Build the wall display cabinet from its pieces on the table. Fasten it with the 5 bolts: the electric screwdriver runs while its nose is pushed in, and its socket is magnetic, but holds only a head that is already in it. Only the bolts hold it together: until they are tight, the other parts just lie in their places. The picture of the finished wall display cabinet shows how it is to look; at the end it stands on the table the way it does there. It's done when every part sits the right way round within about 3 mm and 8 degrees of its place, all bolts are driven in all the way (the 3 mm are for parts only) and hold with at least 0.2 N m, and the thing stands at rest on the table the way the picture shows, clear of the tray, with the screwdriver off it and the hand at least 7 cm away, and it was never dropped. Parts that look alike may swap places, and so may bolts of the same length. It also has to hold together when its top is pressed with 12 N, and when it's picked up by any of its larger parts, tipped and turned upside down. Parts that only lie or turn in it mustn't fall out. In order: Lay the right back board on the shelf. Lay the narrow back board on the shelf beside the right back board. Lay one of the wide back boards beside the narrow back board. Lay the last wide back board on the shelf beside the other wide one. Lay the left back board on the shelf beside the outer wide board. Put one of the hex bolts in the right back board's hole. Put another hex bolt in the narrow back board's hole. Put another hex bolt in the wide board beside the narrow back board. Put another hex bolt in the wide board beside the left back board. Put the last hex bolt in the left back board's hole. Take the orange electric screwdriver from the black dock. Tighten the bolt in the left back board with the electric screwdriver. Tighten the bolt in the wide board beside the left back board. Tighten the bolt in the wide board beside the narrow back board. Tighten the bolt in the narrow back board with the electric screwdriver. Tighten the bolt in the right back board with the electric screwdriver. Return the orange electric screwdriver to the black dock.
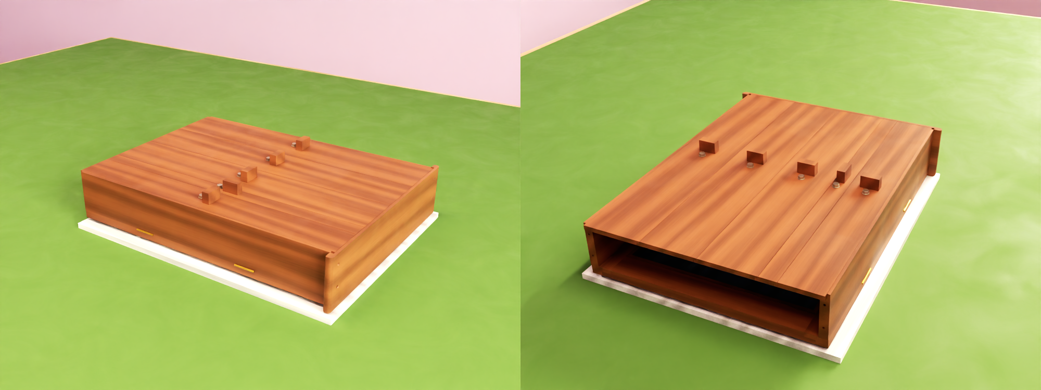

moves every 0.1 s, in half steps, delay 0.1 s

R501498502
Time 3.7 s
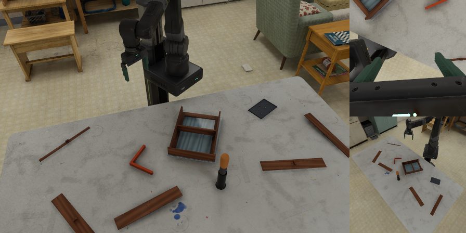C545 R451699527500600501431501428110e493610604

hold
hold
R503500501
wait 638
R501496502
R501484502e501486502
R502468504e500468500
R504456503e500452500
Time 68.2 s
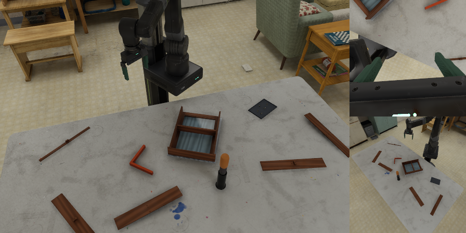C545 R451697527500600501431501428110e493609604

R503448501e499446498
R503446501e499442498
R501450502e499444498
R501460502e498450496
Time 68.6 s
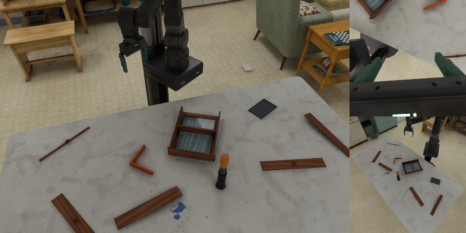C545 R451686527500600501431501428110e493599604

R501476502e498466496
hold
hold
hold
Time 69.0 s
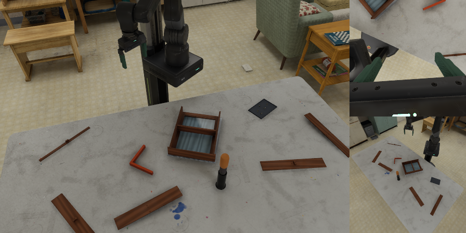C545 R451682527500600501431501428110e493592604

hold
hold
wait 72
R505500502
R513504500499500498500
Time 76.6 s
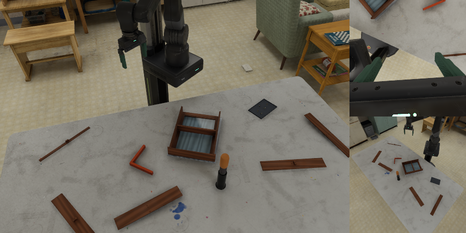C545 R451681527500600501431501428110e493593604

R528508496498500496491
R554516494498498492500
R578526490497498486483
R595534487496498484500
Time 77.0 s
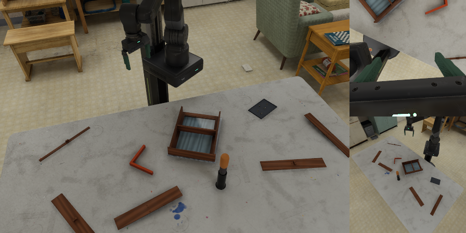C545 R457684526503600500431502427110e494593604

R606538486497498481492
R609540487499498480500
R605540489499500480492
R604540491499500482500
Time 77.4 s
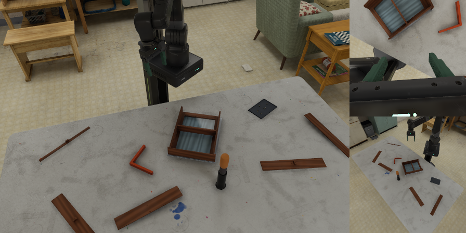C545 R476691523515599498433509426086e496593603

R605540493499500482492
R606540490501500481500
R604540491502500483493
R603538492502500483500
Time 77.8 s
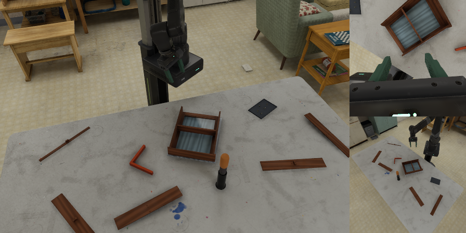C545 R502701521529596499435519426070e499594598

R603540497504500482492
R605540500507502483500
R606540499508502485493
R605540500506502486500
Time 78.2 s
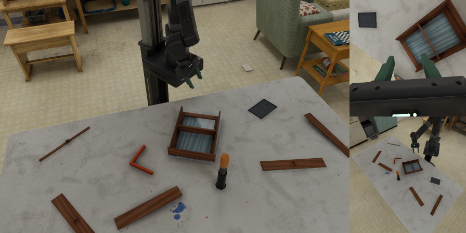C545 R524710520540592502437529428055e503596590

R603542501508502485493
R601542502508502485500
R600542500508502485493
R599540503509502486500
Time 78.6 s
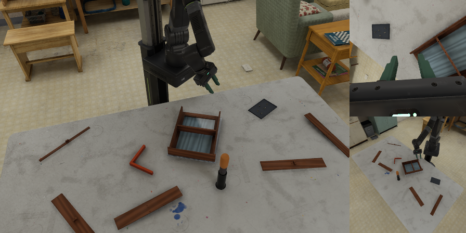C545 R547719520549587507440539430041e511600580

R599540506509502488490
R600542508511504487500
R601542509511504487500
R601542509512504489500
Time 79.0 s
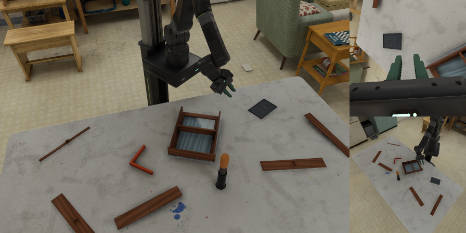C545 R566727520556582511442548434024e522607570

R601542509512502489500
R600544512513502491500
R601546514513504491500
R599544515513504491500
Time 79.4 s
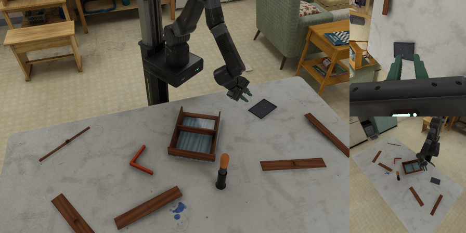C545 R591738522563575518445560442024e534616562

R597544516511504492500
R595544517512504493500
R595546517515504494500
R594546518515504494500
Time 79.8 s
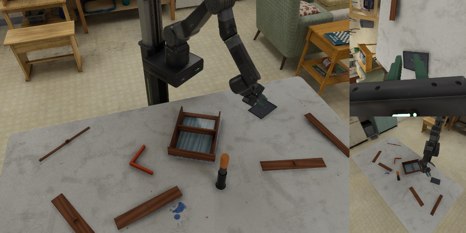C545 R612748526567570524447568449024e548627557

R593546520515504494500
R593544520515504494500
R593546520516506496500
R595548524516506496500
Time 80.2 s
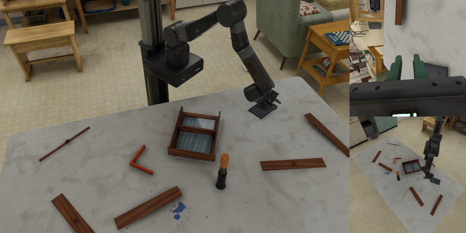C545 R630757529570565529448575458024e561641554

R594550527514504497500
R586546524514504497500
R571540523512504498500
R547526516509502500500
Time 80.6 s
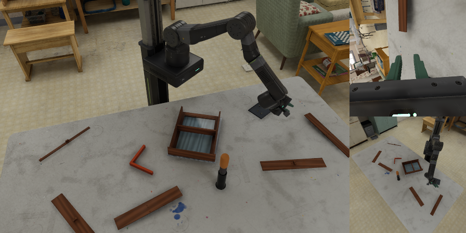C545 R653769535573559535448580470024e573657555

R525514509504502500500
R511506503
hold
hold
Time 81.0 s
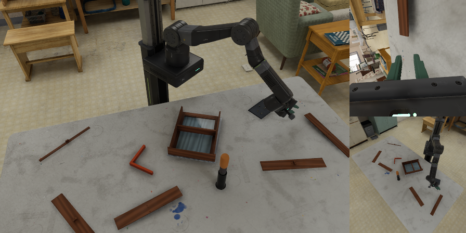C545 R660774537573558536448582475024e577663556

hold
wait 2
B508500500
B523501500
B537501500
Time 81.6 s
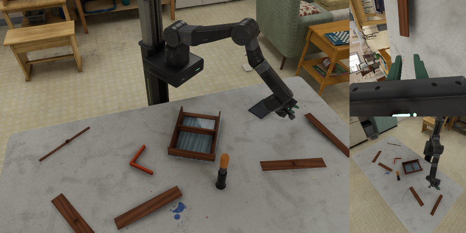C545 R660774537573558536448582475024e578663555

B544501500
B542501500
B531501500
B514500500
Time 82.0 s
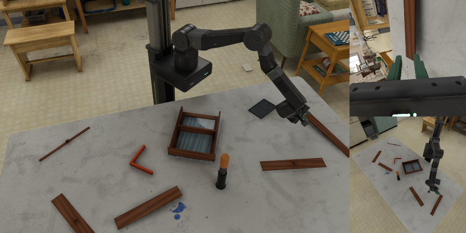C545 R674774524573558536448582475024e591664543

hold
hold
hold
hold
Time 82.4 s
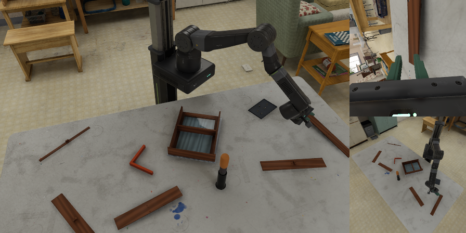C545 R676773523573558536448582474024e593663541

hold
hold
hold
hold
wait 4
